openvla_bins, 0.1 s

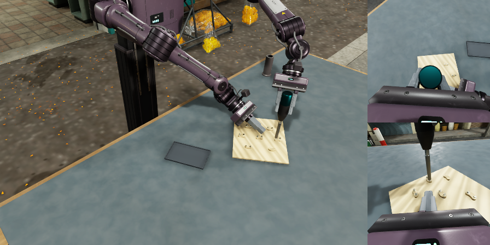R 307 29 1142, 70 70 -13, -62 50 -60, 0. L 350 -44 1014, -19 98 11, -94 -21 27, 35. Base. Camera 772, -1 -77 -64

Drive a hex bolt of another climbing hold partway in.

128 128 128 128 128 128 0 128 128 128 128 128 128 0 128 128 128
